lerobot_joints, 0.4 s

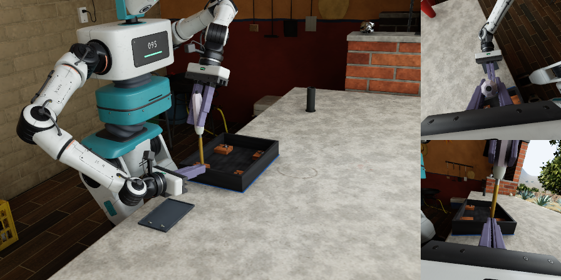R joints 45 66 -85 84 -1 57 -129, 433 -192 81, 21 97 -14, 98 -21 0, 2. L joints 114 -7 -110 70 -44 58 141, 431 -194 238, -9 -42 -90, -98 21 -1, 28. Torso joints 339. Base. Camera 1050 -1151 637, -48 80 -38, 87 49 -5
{"right_j1.pos": 45.4, "right_j2.pos": 66.1, "right_j3.pos": -84.9, "right_j4.pos": 84.5, "right_j5.pos": -0.9, "right_j6.pos": 57.1, "right_j7.pos": -129.0, "right_grip.pos": 1, "left_j1.pos": 113.8, "left_j2.pos": -6.8, "left_j3.pos": -109.9, "left_j4.pos": 69.9, "left_j5.pos": -43.6, "left_j6.pos": 57.6, "left_j7.pos": 141.1, "left_grip.pos": 22, "t1.pos": 338.7, "forward.pos": 0.0, "left.pos": 0.0, "turn_left.pos": 0.0}

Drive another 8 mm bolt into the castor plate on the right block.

{"right_j1.pos": 45.4, "right_j2.pos": 66.1, "right_j3.pos": -84.8, "right_j4.pos": 84.6, "right_j5.pos": -0.8, "right_j6.pos": 57.1, "right_j7.pos": -129.0, "right_grip.pos": 0, "left_j1.pos": 113.3, "left_j2.pos": -6.8, "left_j3.pos": -110.1, "left_j4.pos": 70.0, "left_j5.pos": -43.7, "left_j6.pos": 57.2, "left_j7.pos": 140.9, "left_grip.pos": 0, "t1.pos": 338.8, "forward.pos": 0.0, "left.pos": -0.1, "turn_left.pos": 0.0}
